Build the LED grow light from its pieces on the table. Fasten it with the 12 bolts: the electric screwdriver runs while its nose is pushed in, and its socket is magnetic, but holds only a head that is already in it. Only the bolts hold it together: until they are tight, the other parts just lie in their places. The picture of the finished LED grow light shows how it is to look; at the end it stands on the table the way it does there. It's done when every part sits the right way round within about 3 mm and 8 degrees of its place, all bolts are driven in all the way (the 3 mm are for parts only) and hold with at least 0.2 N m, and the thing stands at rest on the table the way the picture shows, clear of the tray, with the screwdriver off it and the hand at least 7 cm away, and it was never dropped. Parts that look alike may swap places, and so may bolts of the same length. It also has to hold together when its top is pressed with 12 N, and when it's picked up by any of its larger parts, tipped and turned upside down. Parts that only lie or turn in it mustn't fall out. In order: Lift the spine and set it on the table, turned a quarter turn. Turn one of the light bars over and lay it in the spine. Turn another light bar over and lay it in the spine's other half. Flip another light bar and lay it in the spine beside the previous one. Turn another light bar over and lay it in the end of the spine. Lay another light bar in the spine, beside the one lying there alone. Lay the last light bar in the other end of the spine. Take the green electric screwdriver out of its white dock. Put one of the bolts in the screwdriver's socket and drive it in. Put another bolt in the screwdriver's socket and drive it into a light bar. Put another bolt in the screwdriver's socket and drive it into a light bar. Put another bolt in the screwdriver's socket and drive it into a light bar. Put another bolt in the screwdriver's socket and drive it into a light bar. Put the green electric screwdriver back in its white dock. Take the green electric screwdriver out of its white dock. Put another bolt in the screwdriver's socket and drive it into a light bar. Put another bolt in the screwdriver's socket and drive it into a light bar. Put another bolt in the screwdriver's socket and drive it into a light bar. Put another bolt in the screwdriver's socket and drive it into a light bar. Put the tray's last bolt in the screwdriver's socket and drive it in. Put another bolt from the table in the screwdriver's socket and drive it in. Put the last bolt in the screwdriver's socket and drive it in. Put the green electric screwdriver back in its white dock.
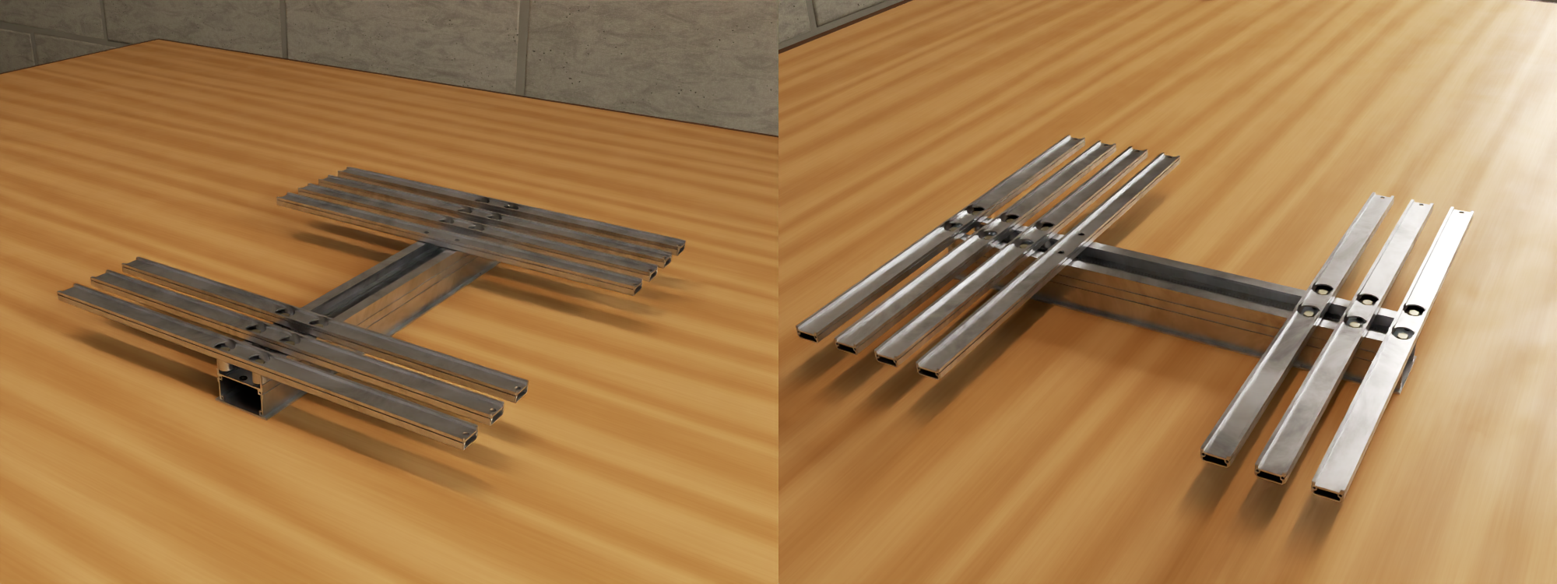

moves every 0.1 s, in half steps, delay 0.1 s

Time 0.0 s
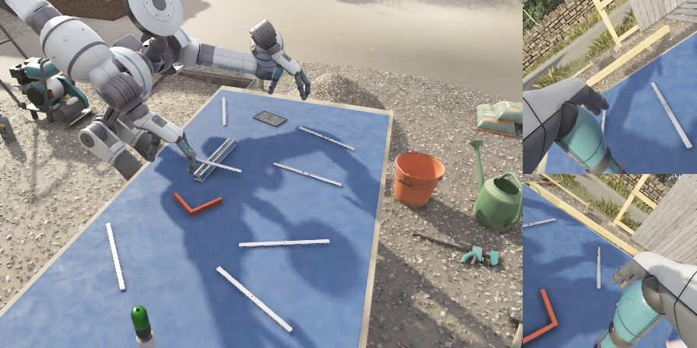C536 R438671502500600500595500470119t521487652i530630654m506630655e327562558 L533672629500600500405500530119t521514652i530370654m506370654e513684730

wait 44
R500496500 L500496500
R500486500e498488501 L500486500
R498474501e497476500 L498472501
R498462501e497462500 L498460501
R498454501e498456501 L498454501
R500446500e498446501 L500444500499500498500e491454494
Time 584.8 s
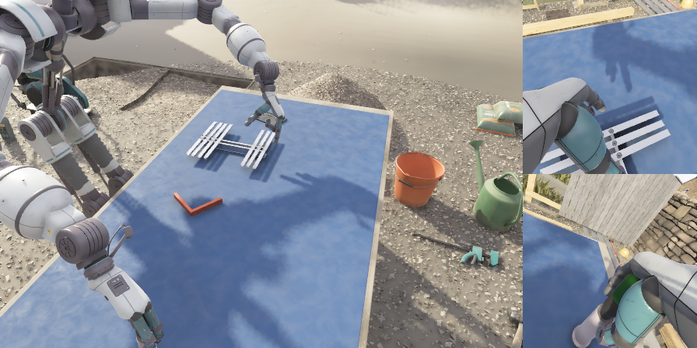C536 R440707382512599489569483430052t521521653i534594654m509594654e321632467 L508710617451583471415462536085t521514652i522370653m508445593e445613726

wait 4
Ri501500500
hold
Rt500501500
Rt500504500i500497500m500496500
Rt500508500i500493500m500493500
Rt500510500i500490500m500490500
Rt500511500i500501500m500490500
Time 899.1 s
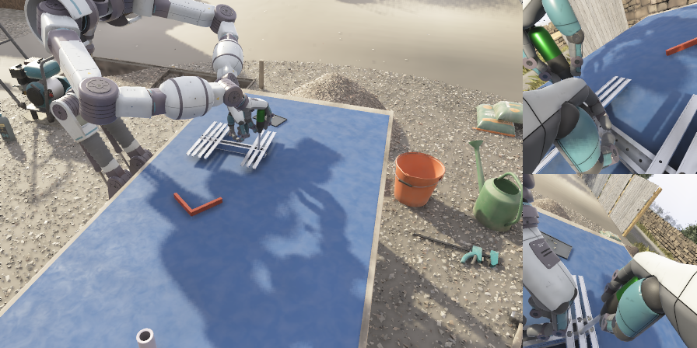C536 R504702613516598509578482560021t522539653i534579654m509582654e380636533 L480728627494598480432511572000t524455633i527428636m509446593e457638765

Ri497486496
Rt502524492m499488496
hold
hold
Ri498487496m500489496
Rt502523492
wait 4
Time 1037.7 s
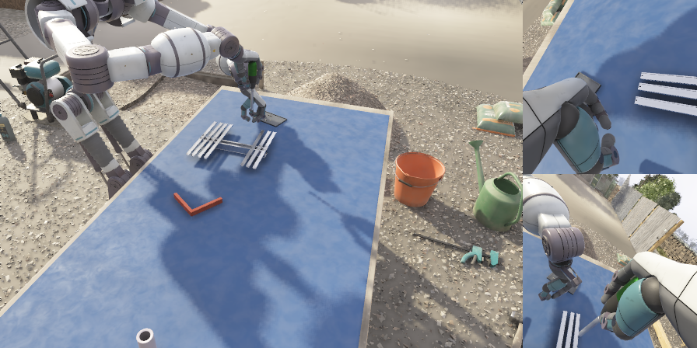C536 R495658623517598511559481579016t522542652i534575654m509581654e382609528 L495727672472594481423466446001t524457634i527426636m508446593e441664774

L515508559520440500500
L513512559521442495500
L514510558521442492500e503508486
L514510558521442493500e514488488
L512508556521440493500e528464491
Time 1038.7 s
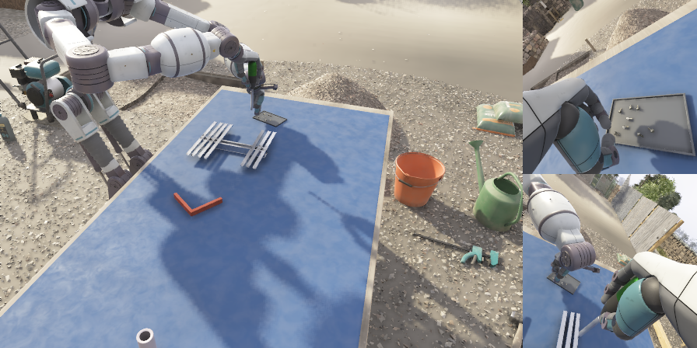C536 R495657623517598511559481579016t522542652i534575654m509581654e381609528 L503732701497600496504496400001t524457634i527426636m508446593e448656769

L512506539514458497500e524466484
L508504527510470498500e517478488
Re499494499 L507500515507482498500
L502502507504492499500
hold
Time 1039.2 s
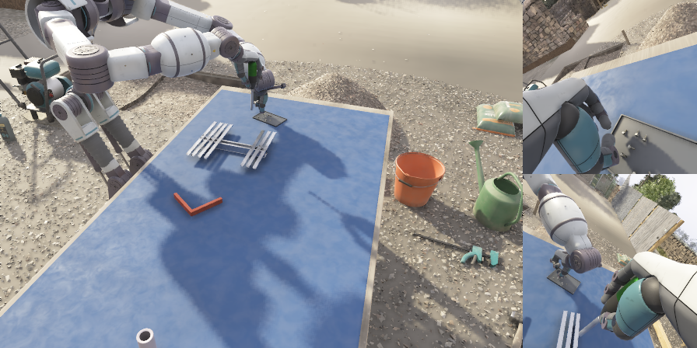C536 R495657623517598511559481579016t522542652i534575654m509581654e382608528 L505733707499600504528504404001t524457634i527426636m508446593e451651767

hold
hold
hold
L500500500
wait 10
Rm499491497
hold
hold
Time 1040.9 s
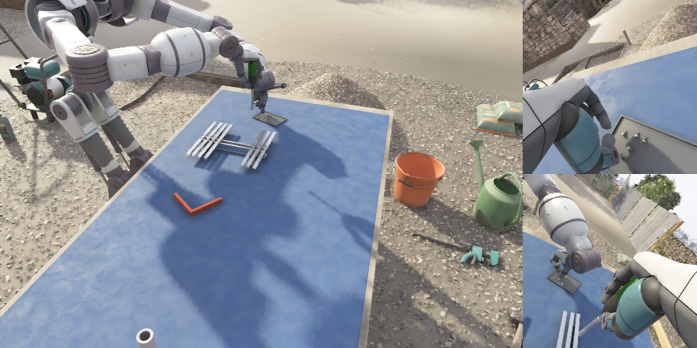C536 R495658623517598511559481579016t522542652i534575654m508581654e382608528 L505733707499600504528504404001t524457634i527426636m508446593e451651767

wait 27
Rt500515495
hold
hold
hold
Rt501522492i498491497m500488495
Rt502527489i498489496m500486494
Rt502528489i498488496m500485494
Rt502528489
Ri498488496
hold
Rt502526490i498489496
Rm500486494
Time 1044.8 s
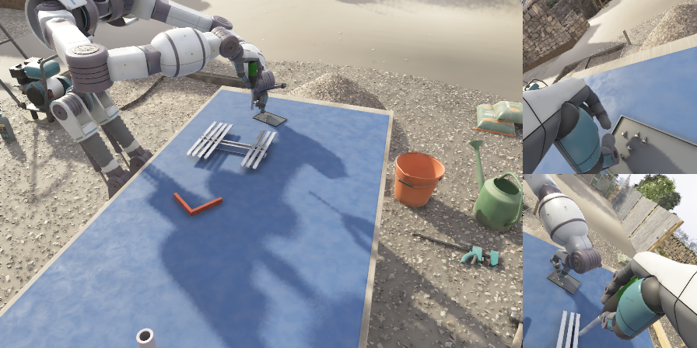C536 R495658623517598511559481579015t522542652i534574654m509581654e382608528 L505733707499600504528504404001t524457634i527426636m508446593e451651767

Rt502525491i498490497
Rm500486495
Rt502524491
Rm499487495
Rt501523492i498491497
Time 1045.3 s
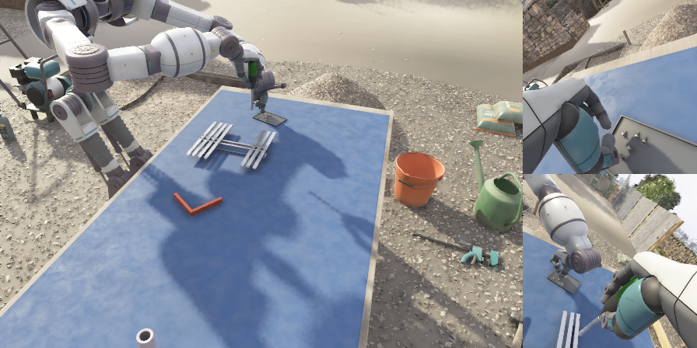C536 R495658623517598511559481579015t522542652i534574654m509581654e382608528 L505733707499600504528504404001t524457634i527426636m508446593e451651767

Rt501522492
hold
Rm500488495
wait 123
Rm500487495
hold
hold
hold
hold
hold
hold
hold
hold
hold
L500500500499504501500
L501500499497510503500
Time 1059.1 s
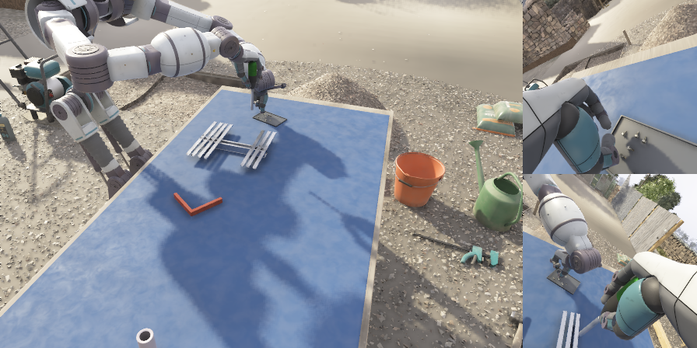C536 R495658623517598511559481579015t522542652i534574654m509581654e382608528 L505733707499600503526503403001t524457634i527426636m508446593e451651767

L504500498496520504500e503484508
L506500497494532506500
L508498494493544507500
L508500491489554509500
L513498493489558509500
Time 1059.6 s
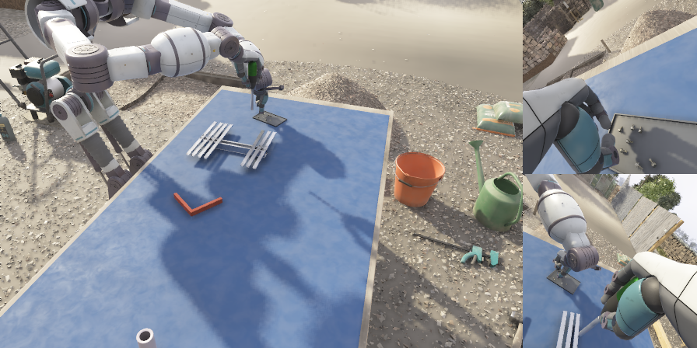C536 R495658623517598511559481579015t522542652i534574654m509581654e382608528 L507733706493600498491498400001t524457634i527426636m508446593e451647771

L511500494487560510500e496472535
L510500493487560510500
L511498491486560509500
Ri498492497 L511500491486560509500
L510500493487560510500e491476536
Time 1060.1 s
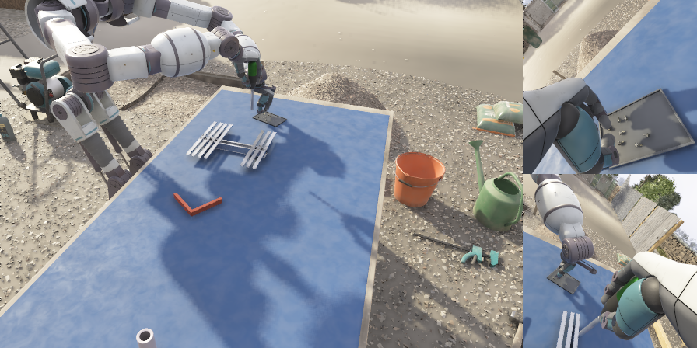C536 R495658623517598511559481579015t522542652i534574654m509581654e382608528 L509733703483598495447487416001t524457634i527426636m508446593e450641779

L511500491487560510500
Ri499491497 L513498490486562509500
L511502491486562509500
Rt501523492 L511500491486560509500e491482530
L511500488486560509500
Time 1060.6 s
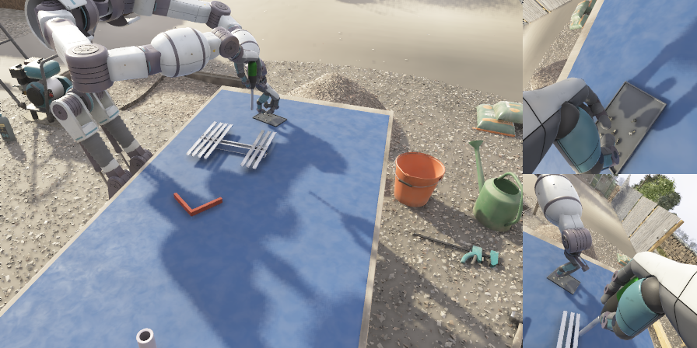C536 R495658623517598511559481579015t522542652i534574654m509581654e382608528 L511733701471596498414474457001t524457634i527426636m508446593e448637786

L513500490487560510500
Rt501522492 L513500490487560510500
L513498490486560509500e496490513
L510498490485560507500
L510498490485560505500
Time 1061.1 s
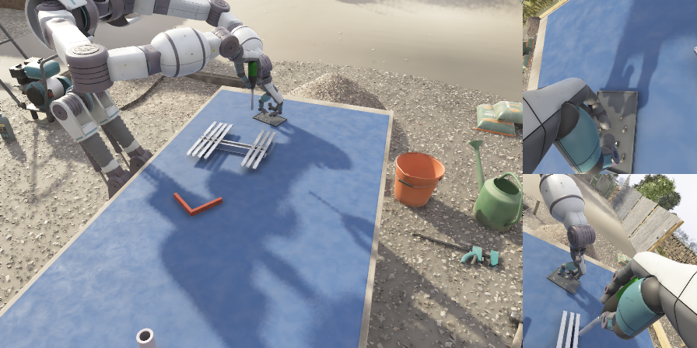C536 R495658623517598511559481579015t522542652i534574654m509581654e382608528 L514733698465593507408464514001t524457634i527426636m508446593e447634789

L510500490484560499500
L510500490484560496500e495498509
L507500490484560496500
L508498489484560496500
L507502490483560495500
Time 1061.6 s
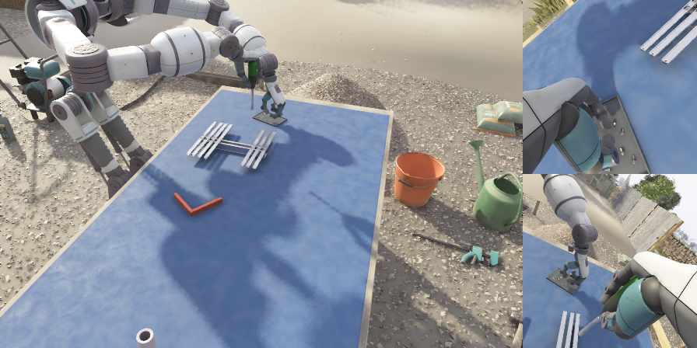C536 R495657623517598511559481579015t522542652i534574654m509581654e382608528 L516733696472595513425470559001t524457634i527426636m508446593e446634790

L508500489483560495500
L507498490483560495500
L507500490484560496500e503518486
L507500490486560495500
L507500490486560495500
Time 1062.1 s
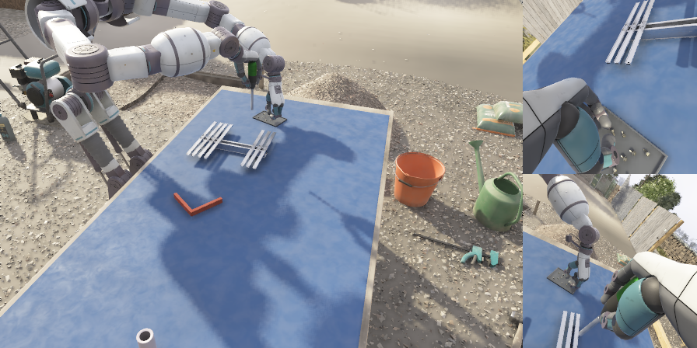C536 R495658623517598511559481579015t522542652i534574654m509581654e382608528 L519733694484598512466483592001t524457634i527426636m508446593e446639788

L505500491486560495500
L507500493486560495500
Rt502522492 L508500494486560495500e515520456
L508500491486560495500
L510498493487560496500
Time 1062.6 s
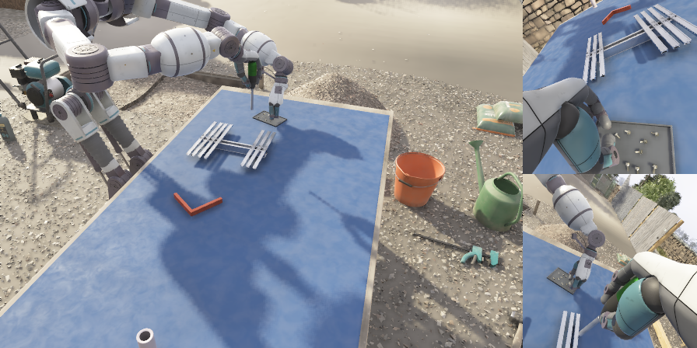C536 R495657623517598511559481579015t522542652i534574654m509581654e381608528 L521733691495600504522498598001t524457634i527426636m508446593e449645779

L507502493489558495500
L507502493490550496500
L506500494493540496500e519500454
L504500496496528499500
L503498500499518499500
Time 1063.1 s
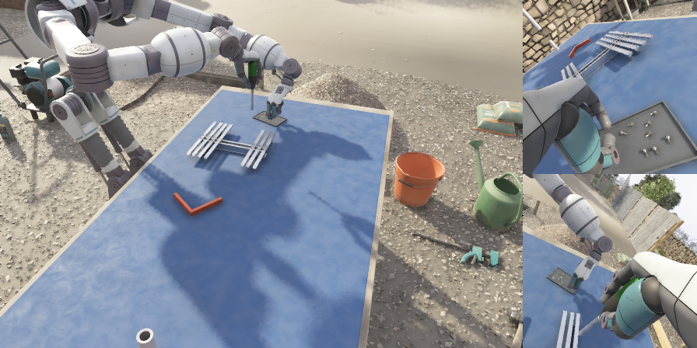C536 R495658623517598511559481579015t522542652i534574654m509581654e382608528 L523733689498600497554504584001t524457634i527426636m508446593e452647767

hold
hold
hold
L500500500500500500500
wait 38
Ri498492498
hold
hold
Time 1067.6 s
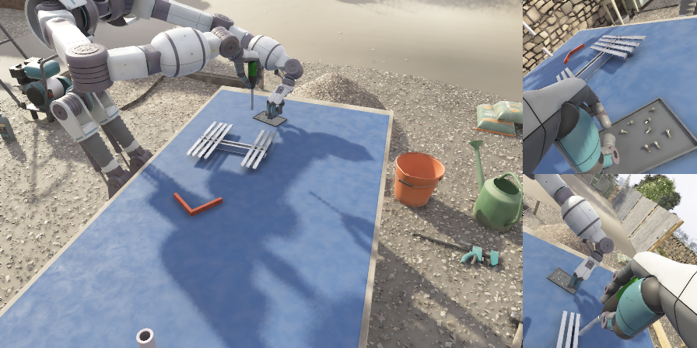C536 R495658623517598511559481579015t522542652i534575654m509581654e382608528 L523733689498600497557504582001t524457634i527426636m508446593e453647766

Ri498492497
Rt501521492
Rt501521493m499488495
hold
Rt501522492m500487495
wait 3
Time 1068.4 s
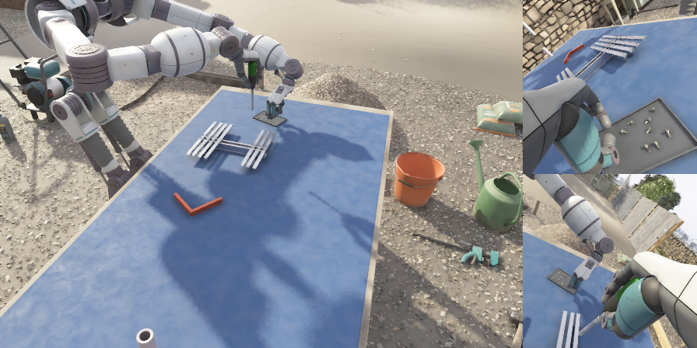C536 R495658623517598511559481579015t522542652i534575654m509581654e382608528 L523733689498600497557504582001t524457634i527426636m508446593e453647766

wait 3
L499502501
L497504503500502500500
L493504504
L492504503500502500500
L492506506500502500500
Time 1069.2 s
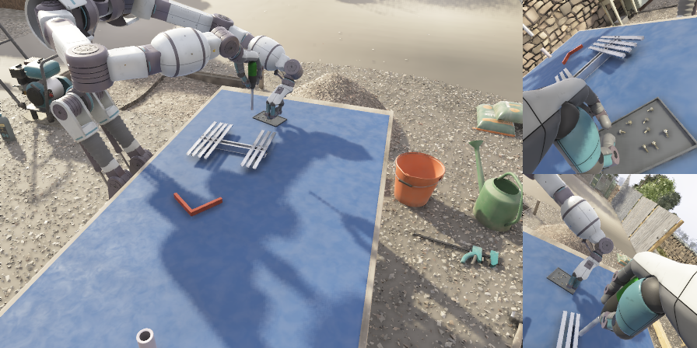C536 R495658623517598511559481579015t522542652i534575654m509581654e382608528 L522734690498600497558504582001t524457634i527426636m508446593e453648767

L490506504500504500500
L490506504500504500500
L490506504500504500500
L492508506
L492508506500502500500
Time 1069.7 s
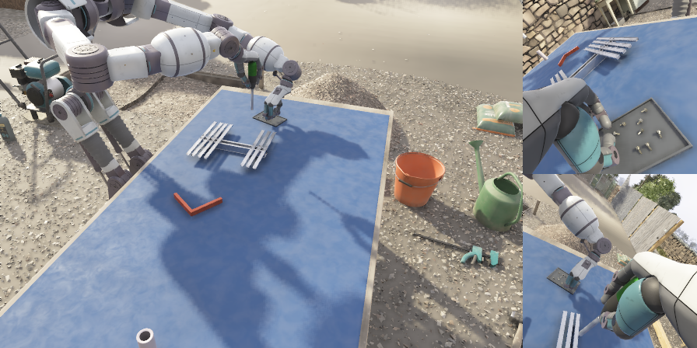C536 R495658623517598511559481579015t522542652i534575654m509581654e382608528 L520735691498600497560504580001t524457634i527426636m508446593e452649768

L492508506500504500500
L492508506
L494510503
L499508501
L500506500
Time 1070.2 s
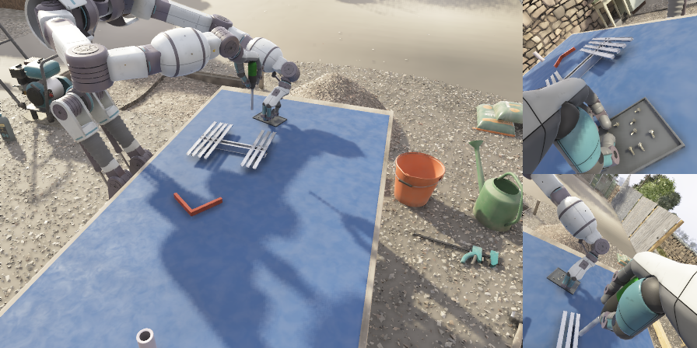C536 R495658623517598511559481579015t522542652i534575654m509581654e382608528 L518738692498600497561504579001t524457634i527426636m508446593e451650768

L500504500
L500504500
L500502500
L500502500
L500504500
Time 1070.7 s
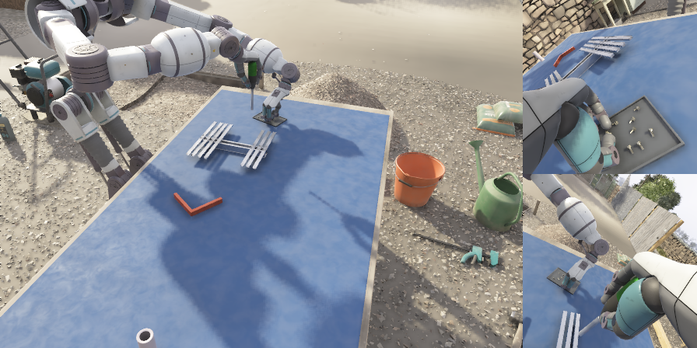C536 R495658623517598511559481579015t522542652i534575654m509581654e382608528 L518739692498600497561504579001t524457634i527426636m508446593e451650768

L500504500
L500504500
hold
L499504501
L500500500
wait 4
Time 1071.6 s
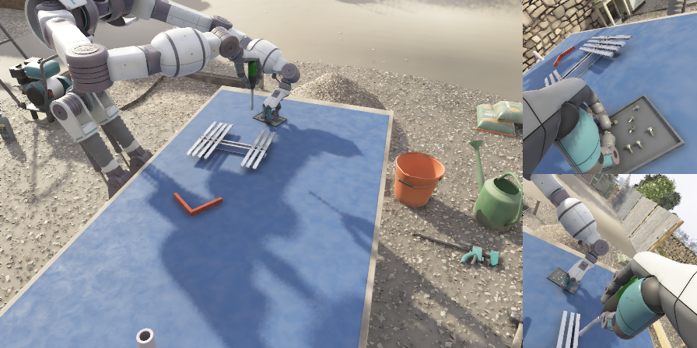C536 R495658623517598511559481579015t522542652i534575654m509581654e382608528 L518739692498600497561504579001t524457633i527426635m508446593e451650768

Li499500500
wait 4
L500502500
Lt500497500i500502500
Lt500495500i500505500
hold
Lt500496500i500505500
Lt500497500i500504500
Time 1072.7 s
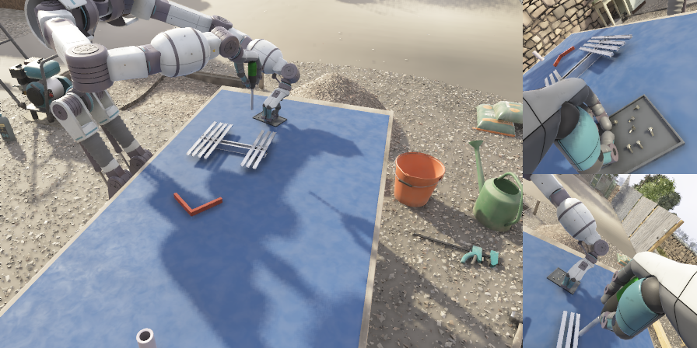C536 R495658623517598511559481579015t522542652i534575654m509581654e382608528 L518739692498600497561504579000t524452633i527431635m508446593e451650768

Lt500501500i500499500
Lt500500499i500501499m500500498
Lm500500496
Lt500498499i500502500
Lm500500496
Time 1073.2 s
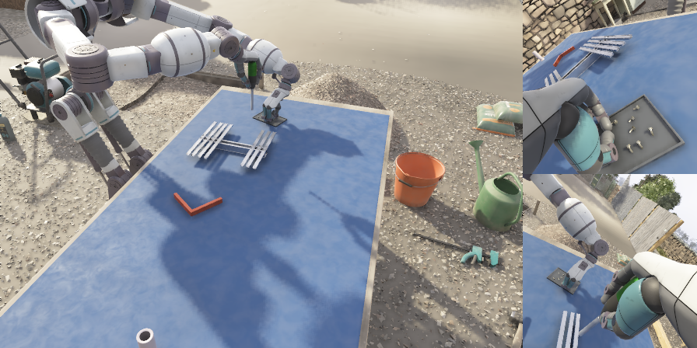C536 R495658623517598511559481579015t522542652i534575654m509581654e382608528 L518739692498600497561504579000t524452633i527431635m508446589e451650768

Rt500522492
Lm500500498
hold
Lm500500499
Lt500499500
Li500501500
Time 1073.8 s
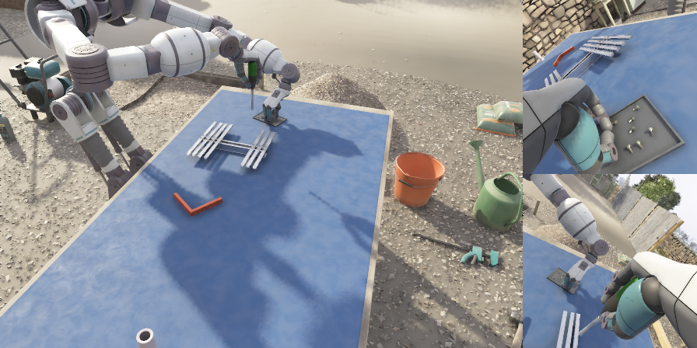C536 R495658623517598511559481579015t522542652i534575654m509581654e382608528 L518739692498600497561504579000t524452633i527432635m508445586e451650768

Lt500501500i500499500m500500501
Rt501522492
Lt500502500i500498500
hold
Lt500503500i499497501
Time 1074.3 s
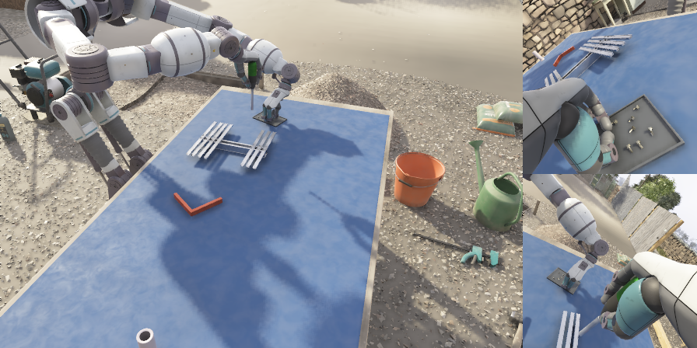C536 R495658623517598511559481579015t522542652i534575654m509581654e382608528 L518739692498600497561504579000t524454633i528431635m508445587e451650768

Li499496501
Lt500503500
Lt500501500
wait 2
Li499498501
hold
Ri499493498
Lt500499500
hold
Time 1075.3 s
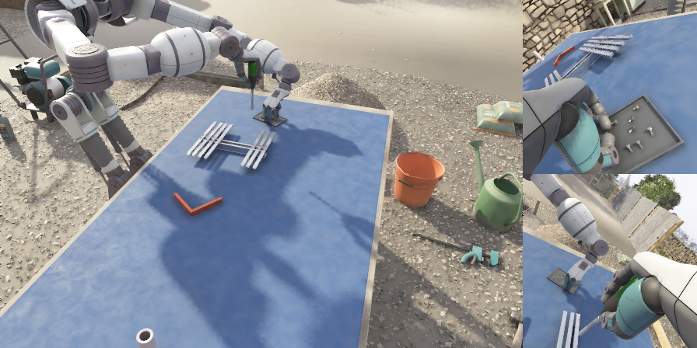C536 R495658623517598511559481579015t522542652i534575654m509581654e382608528 L518739692498600497561504579000t524456633i527428635m509445587e451650768

hold
Rt501521492
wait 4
L499498499
L500494500i500499501
L501488499
L504484498m500500501
L508482494i500501499m500500503
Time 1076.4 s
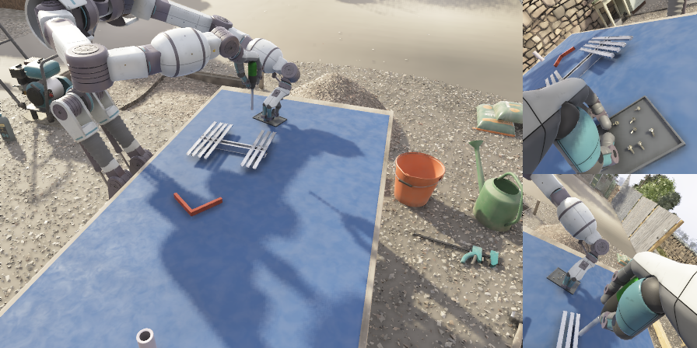C536 R495658623517598511559481579015t522542652i534575654m509581654e382608528 L519737692498600497561504579000t524456633i527426636m508446587e451650768

L511482491m500500504
L515484487
L515486487t501501500m500500503
L513490490
L510492496
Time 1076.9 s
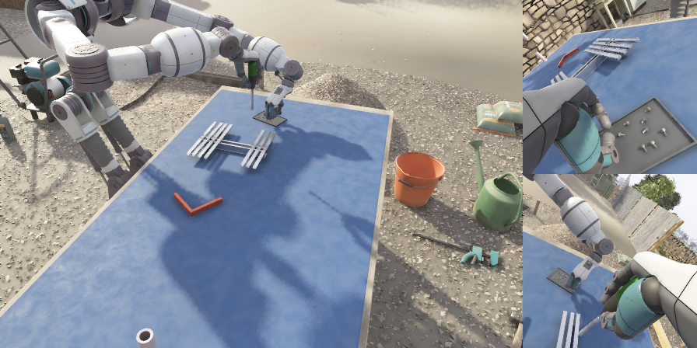C536 R495658623517598511559481579015t522542652i534575654m509581654e382608528 L522734689498600497561504579000t524456633i527427635m509446592e453648764

L506496497
hold
hold
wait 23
Rt502521493
hold
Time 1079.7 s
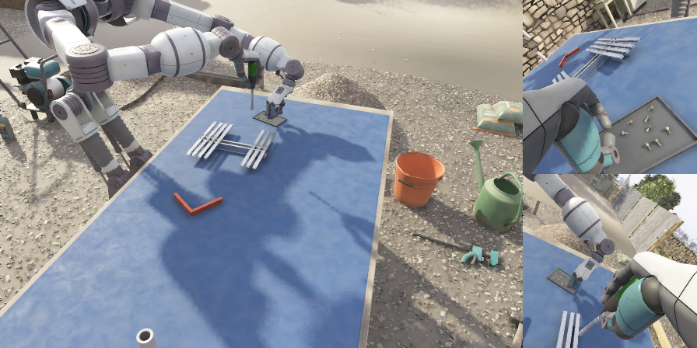C536 R495658623517598511559481579015t522542652i534575654m509581654e382608528 L523733689498600497561504579000t524457633i527427635m509446593e453648763

hold
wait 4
Rm499488495
hold
hold
hold
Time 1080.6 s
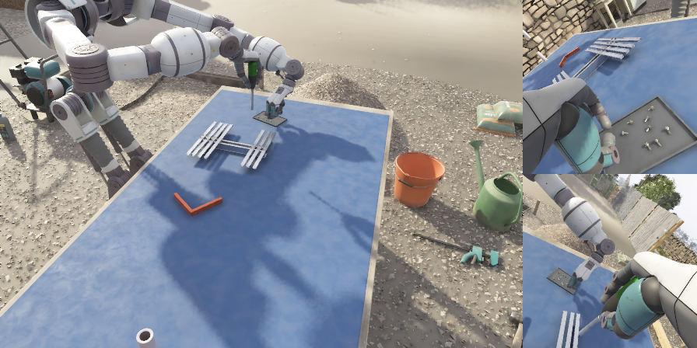C536 R495658623517598511559481579015t523543652i534575654m508581654e382608528 L523733689498600497561504579000t524457633i527427635m509446593e453648763

hold
hold
Rt501520493
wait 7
Rt500521493
hold
hold
hold
Rt500520493
hold
Rt500519493
hold
L499500501
L497502503
L494504506500498500500
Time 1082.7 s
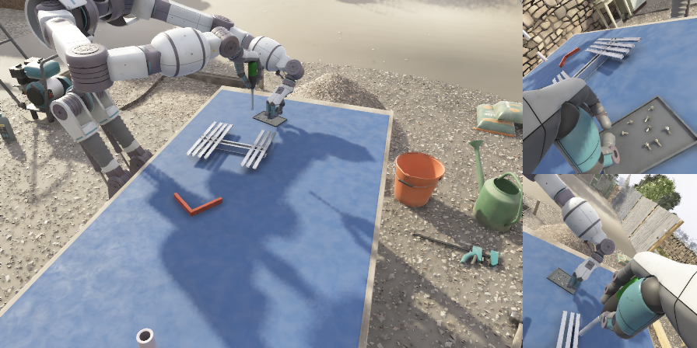C536 R495658623517598511559481579015t522543653i534575654m508581654e382608528 L523733689498600497561504579000t524457633i527427635m509446593e453648764

L492504506500496500500
L493506507500494500500
L493506507
L492508509500496500500
L492506509500496500500
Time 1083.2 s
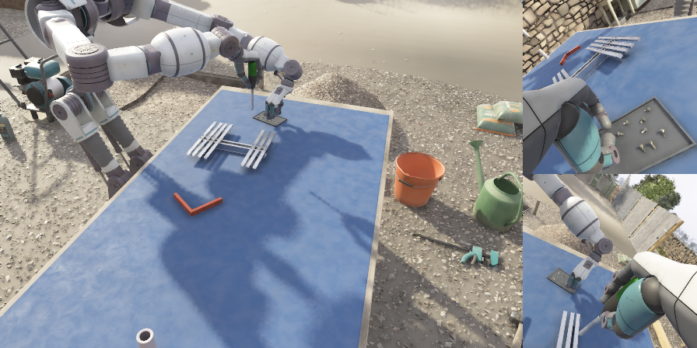C536 R495658623517598511559481579015t522543653i534575654m508581654e381608528 L521735691498600497558503581000t524457633i527427635m509446593e452649767

L492506509500494500500
L493506507500494500500
L493506507
L493506507500496500500
L494508506
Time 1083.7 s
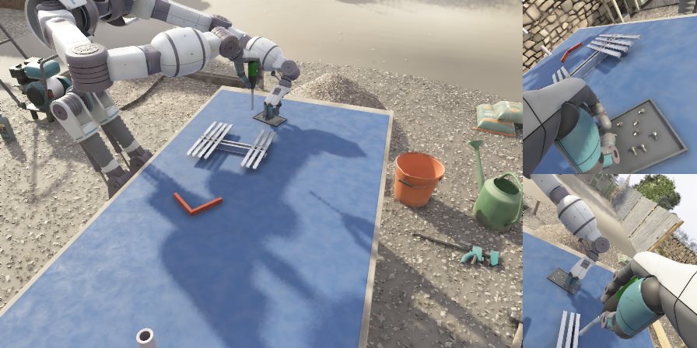C536 R495658623517598511559481579015t522543653i534575654m508581654e381608528 L519736693498600497556503583000t524457633i527427635m509446593e450650771

L496512504
L497510500
L499506499
L501504499
L500504500
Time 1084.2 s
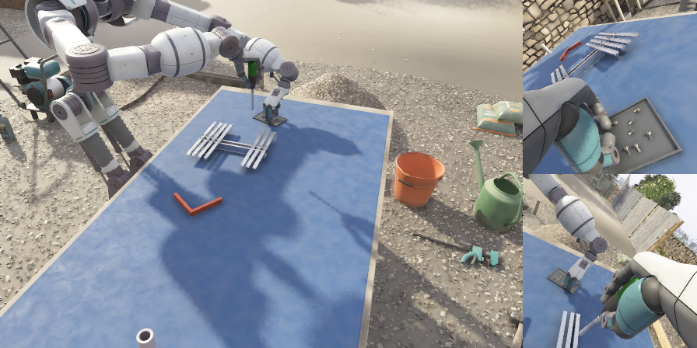C536 R495658623517598511559481579015t522543653i534575654m508581654e382608528 L519738693498600497554503584000t524457633i527427635m509446593e449651771

L500504500
L500504500
Le503494497
Rt499520493 L500504500
hold
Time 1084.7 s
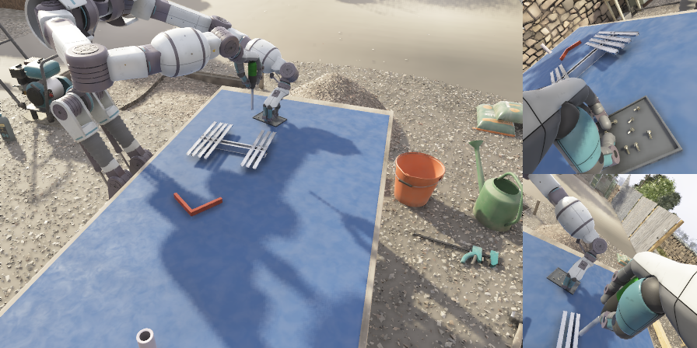C536 R495658623517598511559481579015t522543653i534575654m508581654e381608528 L519739693498600497554503584000t524457633i527427635m509446593e450650771

L497506500
R500496500 L500500500i500499501
hold
hold
hold
